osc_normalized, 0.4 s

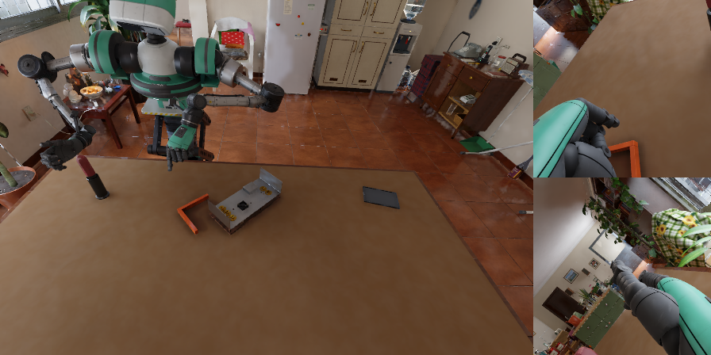R 470 -236 937, 70 71 7, 71 -70 10, 0, tips 64 95 80, 23 81 105, 5 84 111, -13 78 106, -32 68 91. L 448 148 934, 0 0 -100, -87 49 0, 70, tips 15 12 123, 15 -102 125, 6 -43 74, -10 -41 66, -22 -39 60. Base. Camera 1153 422 1515, -74 5 -68, 0 100 7

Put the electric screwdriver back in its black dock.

done
